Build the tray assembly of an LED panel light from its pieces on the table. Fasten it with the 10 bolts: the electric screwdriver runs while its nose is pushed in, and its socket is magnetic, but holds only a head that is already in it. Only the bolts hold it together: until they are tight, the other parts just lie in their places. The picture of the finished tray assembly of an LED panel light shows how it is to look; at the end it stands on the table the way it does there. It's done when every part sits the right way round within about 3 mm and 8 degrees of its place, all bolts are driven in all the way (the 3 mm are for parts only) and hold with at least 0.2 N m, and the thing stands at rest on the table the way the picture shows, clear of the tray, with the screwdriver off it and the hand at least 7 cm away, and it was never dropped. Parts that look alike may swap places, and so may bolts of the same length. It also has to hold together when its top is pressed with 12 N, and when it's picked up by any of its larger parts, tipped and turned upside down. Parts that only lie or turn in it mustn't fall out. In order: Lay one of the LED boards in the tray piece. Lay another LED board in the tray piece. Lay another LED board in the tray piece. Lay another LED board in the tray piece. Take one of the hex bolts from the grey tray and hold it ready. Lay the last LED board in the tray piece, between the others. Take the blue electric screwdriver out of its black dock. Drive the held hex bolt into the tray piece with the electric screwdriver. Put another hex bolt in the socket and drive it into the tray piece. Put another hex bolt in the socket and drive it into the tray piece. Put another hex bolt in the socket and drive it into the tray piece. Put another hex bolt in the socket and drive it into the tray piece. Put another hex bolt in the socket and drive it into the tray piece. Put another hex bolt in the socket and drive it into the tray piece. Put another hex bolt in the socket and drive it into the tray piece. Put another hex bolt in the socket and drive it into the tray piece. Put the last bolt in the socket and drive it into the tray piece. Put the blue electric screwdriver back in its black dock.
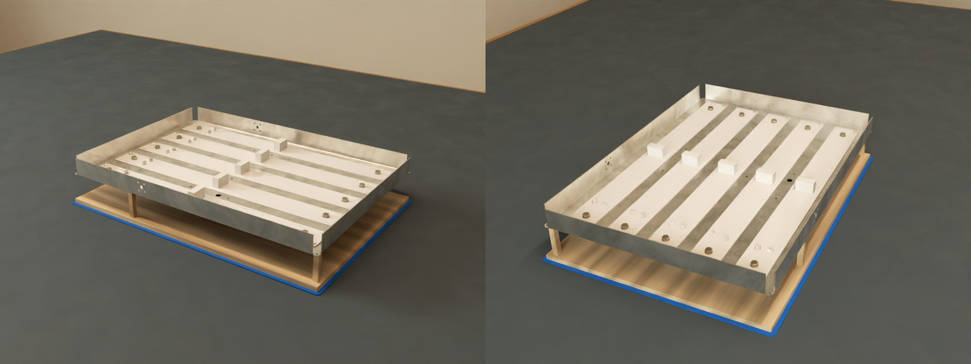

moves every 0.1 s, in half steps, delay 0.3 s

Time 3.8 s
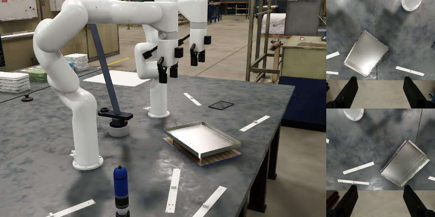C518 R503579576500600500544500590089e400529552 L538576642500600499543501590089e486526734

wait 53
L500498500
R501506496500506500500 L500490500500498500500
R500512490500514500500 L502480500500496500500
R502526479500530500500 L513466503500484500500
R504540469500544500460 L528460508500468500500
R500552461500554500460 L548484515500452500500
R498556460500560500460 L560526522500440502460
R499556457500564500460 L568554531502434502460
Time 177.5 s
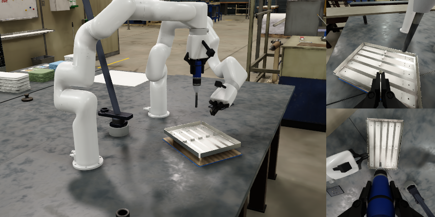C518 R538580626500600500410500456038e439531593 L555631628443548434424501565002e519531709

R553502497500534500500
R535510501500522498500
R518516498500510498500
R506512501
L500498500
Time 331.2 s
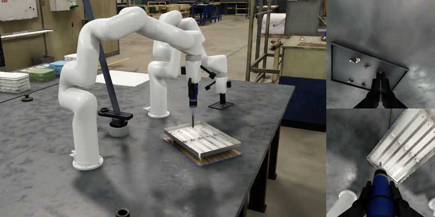C518 R533612641501600500465500406038e441531590 L590662763509599492534504594002e511532744

R498504500 L497460484503546505500e481488479
R498508498 L497468474503558504500
R498510498 L494486469503562504500
R498510498 L491494467503566504500
R498510500 L491494467503566504500
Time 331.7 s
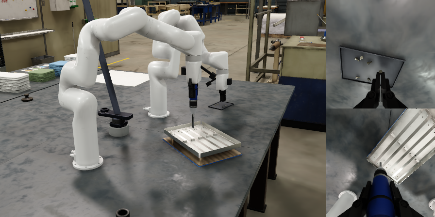C518 R533612641501600500465500406038e441531590 L590654761504600493556503583002e508530740

L491494467502564502500
L491492467502564502500
L492492469504564499500e491494484
L494494469504566499500
L496496468504564499500
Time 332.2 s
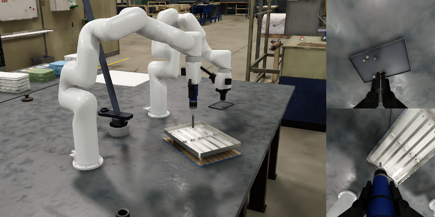C518 R533613641501600500465500406038e441531590 L588653752498600495593504538002e506528735

R500510498 L499494467504566499500
L493496467502566500500
R500510498 L493494467502566500500
L493494467504564497500
R498510498 L493496467504566497500
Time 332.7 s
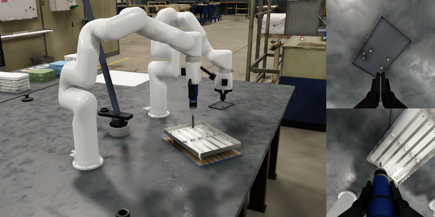C518 R533613641501600500465500406038e441531590 L586651744497600500598503479002e504527729

L493496467502566498500
R498510500 L496494470502566498500
R498510500 L496494470502564498500
L496496468501564496500
L497494466501566496500
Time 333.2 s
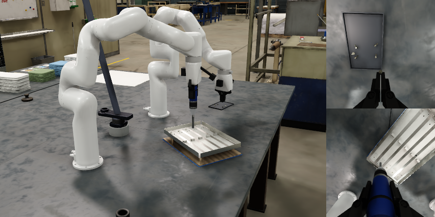C518 R532613641501600500465500406038e441531590 L585650735500600503570502428002e501525718

R500510500 L495494464501566496500
L495492466499564496500e479502468
L493494467499564496500
R498510498 L492492463499566494500
L492494459498564492500
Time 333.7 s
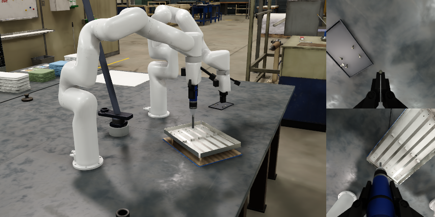C518 R533613641501600500465500406038e441531590 L583648727506600503518502402002e497525709

L493494456496566493500
R500510500 L494496458496564493500
L493494456494564491500
L490494453492564489500
L491490449488564490500
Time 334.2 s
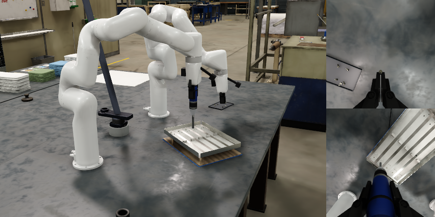C518 R533614641501600500465500406038e441531590 L581646717512599496460502408002e490526706

L491490447486564491500
L492488442484564491500e493500506
R498510500500502500500 L490488441482562491500
L488488433478562492500
L486488431474560495500
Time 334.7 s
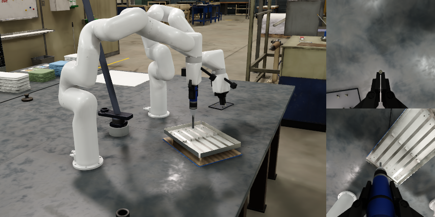C518 R533614641500600500466500406038e441531590 L579644704514597480417501445002e486525708

L483486428471560496500
L480484424467560499500
L481484418466556503500
L481480410463554508500
L481480408460550512500
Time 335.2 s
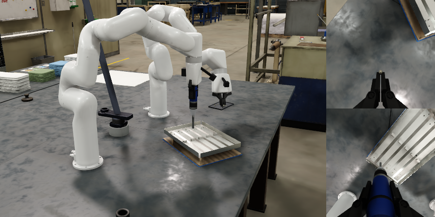C518 R533614641500600500464500407038e441531590 L576641686503589455400501497002e490525712

L482478404456548515500
L479476400453544522500
L479474398454542526500
L477478407459536527500e615548532
L477484417466530523500
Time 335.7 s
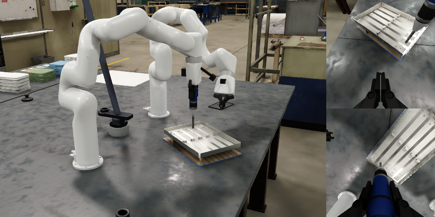C518 R533614641500600500464500407038e441531590 L571635662470568433409501541002e510527719

L484490444477520517500
L493494467486512511500
L500498488493504506500
L499500496
hold
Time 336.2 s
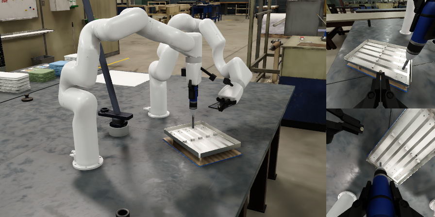C518 R533614641500600500464500407038e441531590 L566631642441539429423501564002e532538724

hold
hold
hold
hold
hold
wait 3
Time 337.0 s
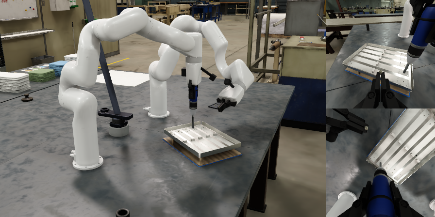C518 R533614641500600500464500407038e441531590 L566631641440536429424501565002e533538724

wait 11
R498508500 L498500498
R498500500 L493500493500502502500
R498490500 L482500483
R496478501500502500500 L471500469
R500458498500506500500 L463500459
R507432493500514502500 L457498452498500500500
R518422486500524502500 L463500459
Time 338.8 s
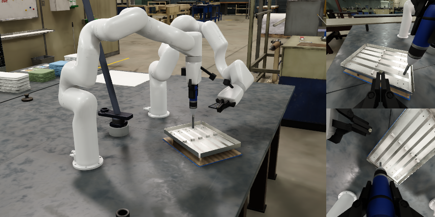C518 R532613641501600500464500407038e441531590 L563631638439536429424500565002e532538723

R525426481500532500500 L473500469
R529426482500534500500 L484500481500498500500
R530426479500536500500
R528430478500536500500e515510513
R527436480500538498500
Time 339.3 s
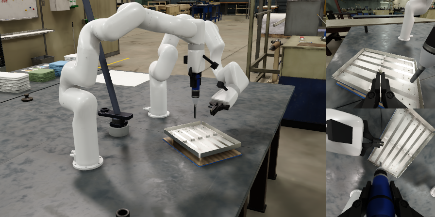C518 R537595638500600500444500417038e442531589 L555631628439535429424500565002e530536720

R523450481500536500500
R522464479500536500500
R524472477500536500500
R524480479500536500500
R521488485500536500500
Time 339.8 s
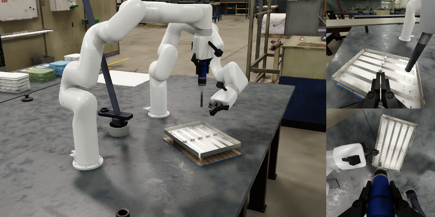C518 R543581633500600500420500439038e446534592 L554631628439535429424500565002e530536720

R523492483500536500500
R524496479500536500500
R524500479500536500500
R520504486500532498500
R510512490500520498500
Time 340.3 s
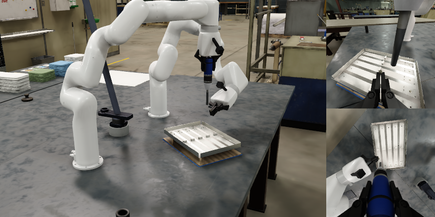C518 R549579627500600500405500469038e452537594 L554631628439535429424500565002e530536720

R505514495500510500500
R502508500
L500498500
hold
hold
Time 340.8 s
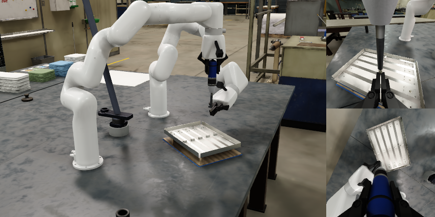C518 R552582625500600500401500485038e453538594 L554631628439535429424500565002e530536720

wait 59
R498500498
R498504498
R500506498
hold
R502500500
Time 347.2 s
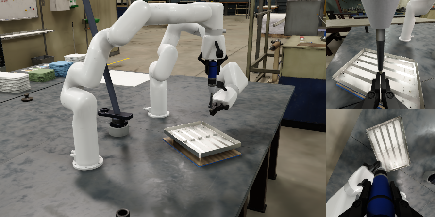C518 R552582625500600500401500485038e453537594 L554631628439535429424500565002e530536720

R500500500
R500502500
R500502502500496500500
R498502502500492500500
R496502503500488500500
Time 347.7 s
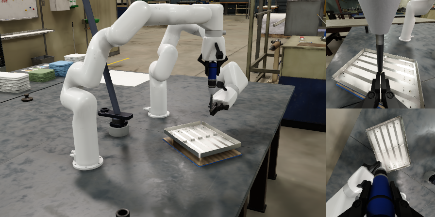C518 R552583625500600500401500485038e453537594 L554631628439535429424500565002e530536720

R496502503500484500500
R497502505500480500500
R498502502500476500500
R500500500502472502500
R502500498502470502500
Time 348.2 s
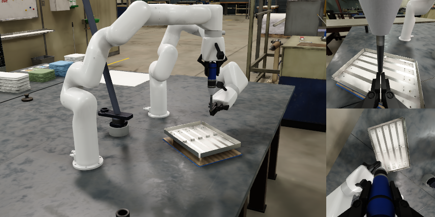C518 R552583626501600499403500475038e452537593 L554631628439535429424500565002e530536719

R504500497502468502500
R504500499500466500500
R504500499500462500500
R502500500500460498500
R502500500500458500500
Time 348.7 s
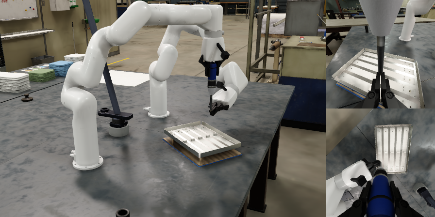C518 R552583625500600500413500451038e453537593 L554631628440535429424500565002e530536719

R500500502500456500500
R498500502500450498500
R497498505502444498500
R498500502502438500500
R500500500502432500500
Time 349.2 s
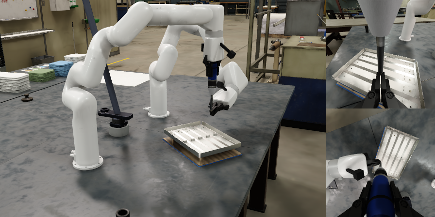C518 R552583625500600500438500422038e453537592 L554631628440535429424500565002e530536719

R500500500502426500500
R500500500502422500500e498500498
R502500500502420500500
R500500502500420500500
R502498500502426500500
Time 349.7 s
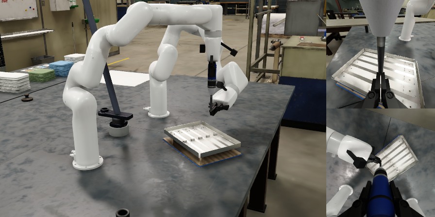C518 R552583625500600500494500400038e453536590 L554631628439535429424500565002e530536719

R502498498502438502500
R502496498502452500500
R500498500500484500500
R500498500500518500500
R500500498500526500500
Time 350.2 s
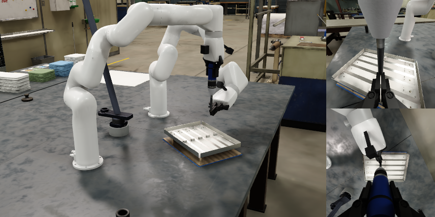C518 R552584625499600500555501417038e454536589 L554630628439535429424500565002e530536719

R500500500
hold
hold
hold
hold
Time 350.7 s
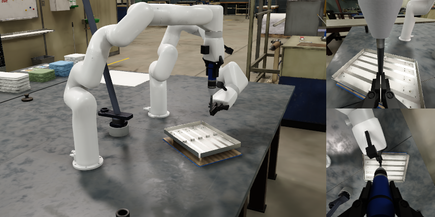C518 R552584625500600500550500413038e454536589 L554631628439535429424500565002e530536719

hold
hold
R500498500
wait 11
L500500500500500500514
L500500500500500500505
hold
hold
R498490502502502500500 L503502505
R497480505502506500500 L513502512
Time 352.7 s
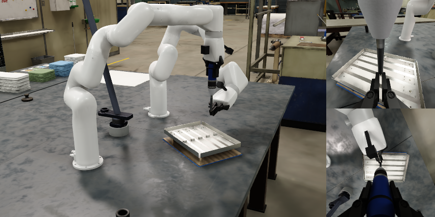C518 R552584625499600500550500413038e454536589 L554631628439535429424500565015e530536719

R495484513500518498500 L528502529502498498500
R488508529500536498500 L543502548505498495500
R478536543500550500500 L551504569509496492500
R473548548500560502500 L555506587514494489500
R472548551500562500500 L544510597519492484500
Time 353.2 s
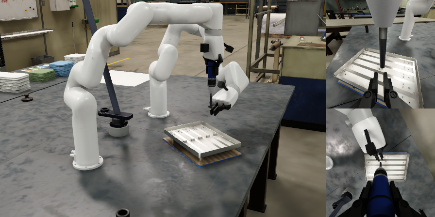C518 R552582627501600501541500409038e453536590 L558631632440536429423500564011e530536721

R470548555500564500500 L531514602525490481500
R472548555500560500500 L516516599527490480503
R477552548500556500500 L517516601530488477503
R484556534500542500500 L513516602530488479503
R493554518500522500500 L509516602530490479494
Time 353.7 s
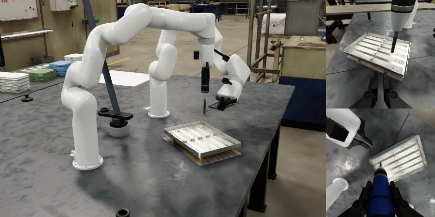C518 R545595640500600500488500401038e449535593 L568634655451554432419501559011e519531722

R499546506e498504513 L510518610530488479500
R500534500 L510514610532488479500
R498518502 L510516610533488481500
L511520604533490483500
L512524608533488483500
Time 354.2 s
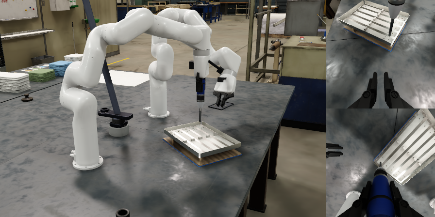C518 R542609646500600500464500407038e448536597 L572638683470578445413502550014e503526719

L516522609533488483500
L521522610533488483500
L521522610534488485500
L517522613536488485500
L514520607536488485500
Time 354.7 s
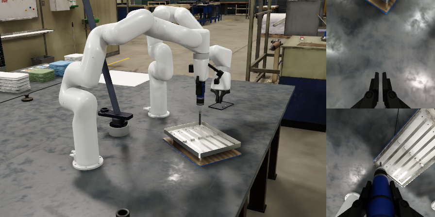C518 R542610646500600500464500407038e448536597 L575643711488594468409503541007e496525717

L512518606536488486500
R500498500 L513516603534488487500
L516518607536488488500
L519522604536488488500
L520530586531490490500
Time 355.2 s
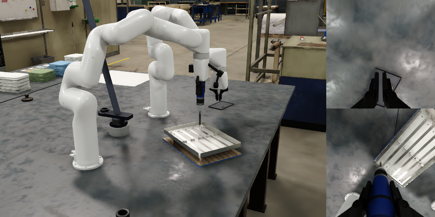C518 R542610646500600500464500407038e448536597 L579648740502600497405503531007e497525719

L511540555519494494500
L506544529509498496500
L502536512
L500524502e515508523
L500512498500500500500
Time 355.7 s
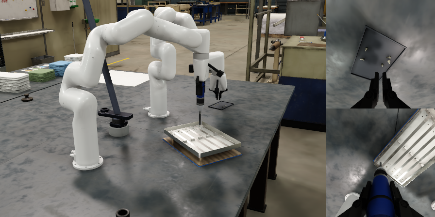C518 R542611646500600500464500407038e448536597 L582655762509597522403503524007e506527728

hold
hold
hold
hold
hold
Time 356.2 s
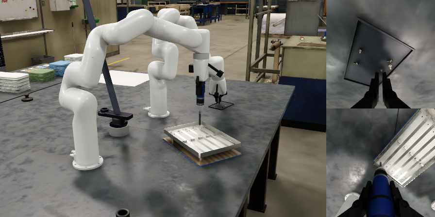C518 R542611646500600500464500407038e448536597 L582660763510597522403504524007e508528731

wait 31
R500498500 L498502500
R502500500 L496506499
R502502500 L494508499
R502502498 L496508501
R500502498 L498506502
R500504498
L500502500
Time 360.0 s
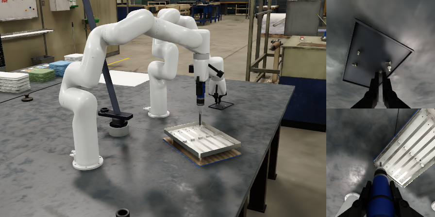C518 R542611646500600500464500407038e448536597 L581661762510597522403504524007e509528732

hold
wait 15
R500500498
R500498498
R501496496
hold
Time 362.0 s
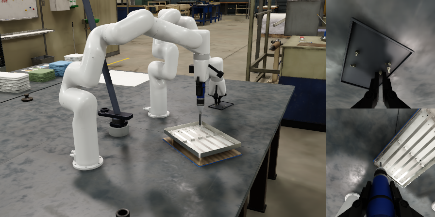C518 R542611646500600501464501407038e448536597 L581661763510597522403504524007e509528732

R502492500
R502496502 L500502500500500500493
R500500500
R500498500
hold
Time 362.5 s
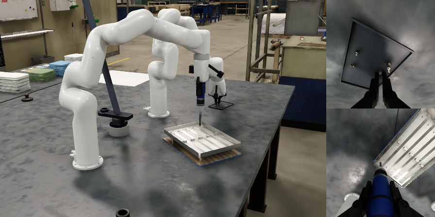C518 R542611646500600500464500407038e448536596 L581661763509597522403504524007e509528732

hold
hold
hold
hold
hold
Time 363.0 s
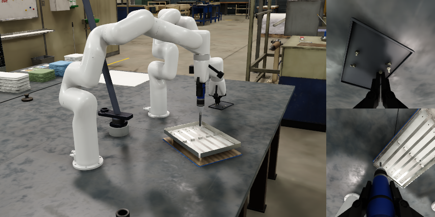C518 R542612646500600500464500407038e448536596 L581661763510597522403504524002e509528732

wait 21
R500498500 L500498500
R500500502 L500488502
L501474496496502501500
R498502502 L499456478489506504500
R498504500 L496450450481508506500
R498506498 L496460421473512508500
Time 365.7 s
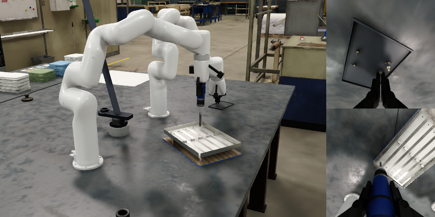C518 R542612646500600500464500407038e448536597 L581659763509597521403504524002e507527730

R500508498 L496476399466514511500
R500512500 L498482390464514514500
L499480386464514515500
R498510500 L499482386462514516500
R498510500 L501480387462514516500
